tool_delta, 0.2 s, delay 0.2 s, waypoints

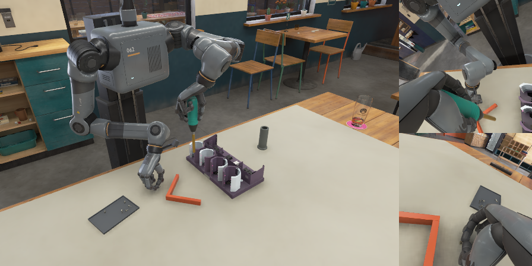R -174 722 799, 24 96 -11, -62 6 -78, 0, tips 17 38 107, 24 50 109, 6 44 68, -13 41 61. L -28 440 847, 9 99 -11, 98 -11 -19, 28, tips 17 -25 123, 26 -71 124, 6 -69 124, -14 -43 56. Base. Camera 731, -1 51 86, 100 1 0

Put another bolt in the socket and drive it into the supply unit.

R501500496500500500501t500501499i500498499m500500500r500499501 L500500499500500499485t502473492i501514497m499512496r500501501 B500500500
